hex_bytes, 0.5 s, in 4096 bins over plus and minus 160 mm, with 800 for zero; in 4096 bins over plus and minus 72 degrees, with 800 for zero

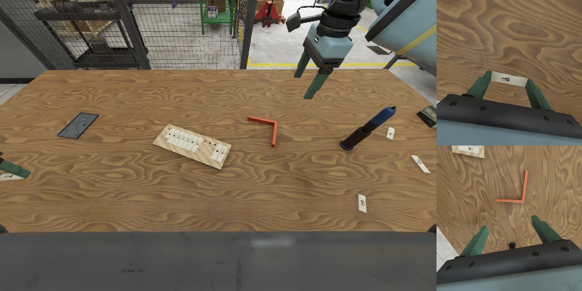R 243 237 382, 0 100 3, 2 -3 100, 90. L -606 392 172, 1 100 1, 99 -1 10, 71. Base. Head 0 55. Camera 1246, 0 82 57, 100 0 0

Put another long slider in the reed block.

35890B7B37E67D3C27287800800800800800800629800800800800800
